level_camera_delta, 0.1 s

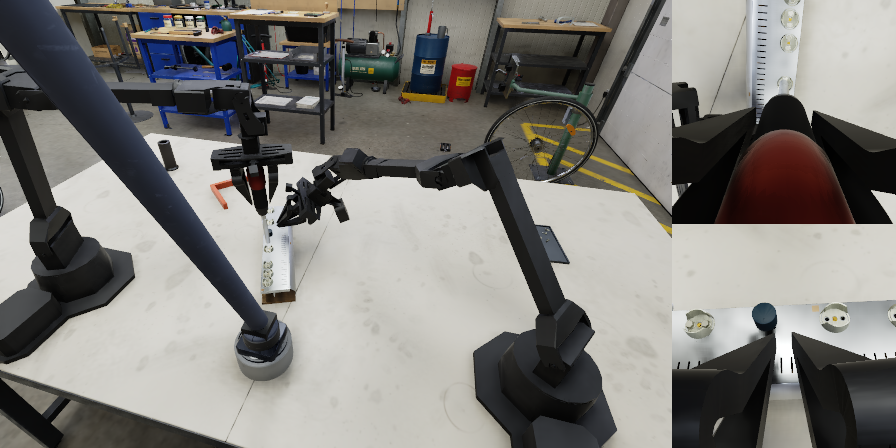R -129 506 671, -69 71 -9, -14 -1 99, 10. L -154 383 593, 3 100 -2, -99 2 -16, 35. Camera 571, 0 60 80, 100 -1 0

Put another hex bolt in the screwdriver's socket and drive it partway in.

R517487500503500498501 L500500500500500500489
